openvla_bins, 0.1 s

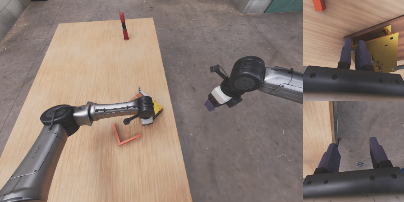R 261 8 479, 0 47 88, 90 -38 20, 60. L -34 107 674, -4 48 88, -26 -85 45, 12. Base. Head 2 62. Camera 703, 0 -47 -88

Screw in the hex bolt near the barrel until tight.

128 128 128 128 128 128 162 129 129 127 128 109 93 34 128 128 128 128 128
